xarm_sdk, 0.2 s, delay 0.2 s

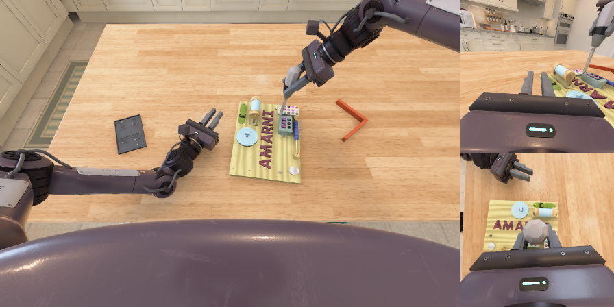R 582 -173 183, 0 58 -82, 100 0 0, 34. L 559 46 80, 87 -50 1, -50 -87 0, 16. Base. Head 0 62. Camera 120 0 630, 47 0 -88, 0 -100 0
right.set_servo_cartesian([582.3, -173.4, 182.6, 179.9, -35.3, 90.1])
right.set_gripper_position(265)
left.set_servo_cartesian([559.0, 46.1, 80.2, -11.5, -89.6, 161.5])
left.set_gripper_position(122)
base.move(0.0, 0.0, 0.0)
head.move(-0.1, 62.0)

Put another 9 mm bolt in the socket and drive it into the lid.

right.set_servo_cartesian([582.8, -173.1, 185.6, 180.1, -35.4, 90.0])
right.set_gripper_position(0)
left.set_servo_cartesian([559.0, 45.8, 80.4, -14.0, -89.6, 164.0])
head.move(0.0, 61.9)
